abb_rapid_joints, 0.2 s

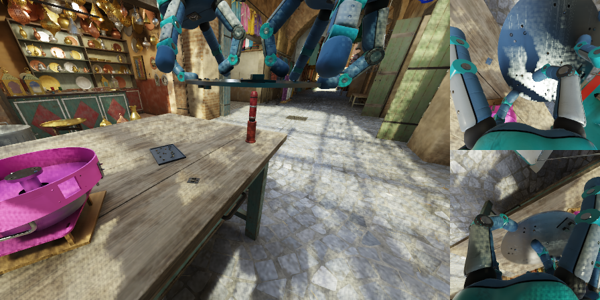R joints 101 49 -73 115 105 -75 8, 377 -52 257, 4 25 -97, 16 95 25, 34, tips 0 -24 111, 96 0 108, 0 23 111, -92 0 112. L joints 91 46 -62 105 -75 86 -20, 411 66 261, -4 -25 -97, -16 -95 25, 34, tips 0 24 111, 96 0 108, 0 -24 111, -96 0 108. Torso joints 395. Base. Head 7 25. Camera 170 12 259, 90 11 -42, 13 -99 0
T_ROB_R: MoveAbsJ [100.7,48.9,-72.9,115.4,104.9,-74.6,7.7], vmax, fine, tool0;
T_ROB_R: g_MoveTo 33.7;
T_ROB_R: Set_thumb [0.0,-24.0,111.3];
T_ROB_R: Set_index [95.8,0.0,108.3];
T_ROB_R: Set_middle [0.0,23.1,110.7];
T_ROB_R: Set_ring [-91.9,0.0,112.3];
T_ROB_L: MoveAbsJ [91.2,45.8,-62.1,104.8,-75.0,85.9,-20.0], vmax, fine, tool0;
T_ROB_L: g_MoveTo 34.1;
T_ROB_L: Set_thumb [0.0,23.6,111.4];
T_ROB_L: Set_index [96.2,0.0,108.3];
T_ROB_L: Set_middle [0.0,-23.9,111.5];
T_ROB_L: Set_ring [-96.2,0.0,108.3];
Set_torso [395.0];
Set_base [0.0,0.0,0.0];
Set_head [7.3,25.0];

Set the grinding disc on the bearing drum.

T_ROB_R: MoveAbsJ [100.8,48.8,-72.6,115.4,104.9,-74.2,7.9], vmax, fine, tool0;
T_ROB_R: g_MoveTo 18.8;
T_ROB_R: Set_thumb [0.0,-15.6,106.5];
T_ROB_R: Set_index [95.9,0.0,108.3];
T_ROB_R: Set_middle [0.0,23.3,110.9];
T_ROB_R: Set_ring [-94.2,0.0,110.1];
T_ROB_L: MoveAbsJ [91.4,45.4,-62.0,104.7,-74.8,85.7,-20.1], vmax, fine, tool0;
T_ROB_L: g_MoveTo 19.2;
T_ROB_L: Set_thumb [0.0,23.5,111.1];
T_ROB_L: Set_index [96.5,0.0,108.1];
T_ROB_L: Set_middle [0.0,-9.9,103.4];
T_ROB_L: Set_ring [-96.5,0.0,108.1];
Set_base [-0.4,-0.7,0.7];
